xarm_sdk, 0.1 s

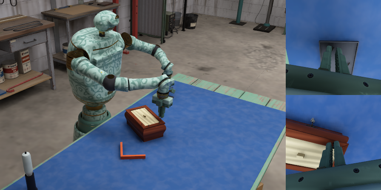R 633 -121 128, 0 -2 -100, 100 0 0, 6. L 414 318 30, 0 0 -100, 99 -11 0, 11. Base. Camera 1428 -1550 1087, -48 75 -45, 83 55 2
right.set_servo_cartesian([632.6, -121.0, 128.1, -179.8, 1.0, 90.1])
right.set_gripper_position(46)
left.set_servo_cartesian([413.7, 318.1, 30.1, -179.9, -0.1, 83.8])
left.set_gripper_position(82)
base.move(0.0, 0.0, 0.0)

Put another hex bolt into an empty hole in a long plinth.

right.set_servo_cartesian([632.2, -120.7, 127.5, -179.8, 1.0, 90.1])
left.set_servo_cartesian([413.2, 318.4, 28.5, -179.9, -0.1, 83.8])
